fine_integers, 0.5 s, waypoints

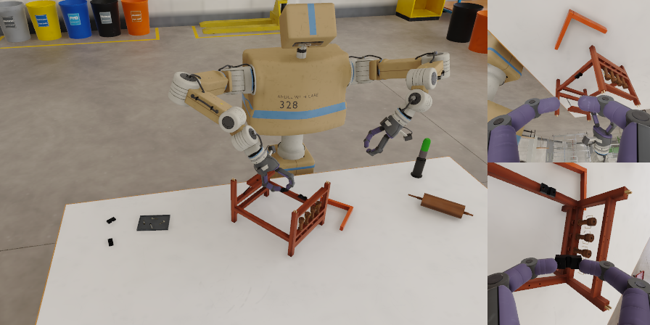R 459 -177 185, 23 56 -79, 57 58 58, 25, tips 0 -22 130, 0 20 131. L 405 129 274, -14 -55 -82, 97 -26 1, 20, tips 0 19 130, 0 -18 131. Base. Camera 1446 -535 1006, -81 17 -56, 21 98 1
45866,-17736,18545,10163,27698,10004,2467,0,-2152,12967,0,1975,13099,40498,12864,27361,21353,16312,-6658,1997,0,1878,12992,0,-1779,13063,0,0,0

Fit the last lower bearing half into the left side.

49680,-22140,13648,12876,28829,2502,1014,0,-1123,12400,0,435,12333,40160,20728,26352,24444,18578,-1248,2030,0,1872,12992,0,-1789,13055,1,-2,-2
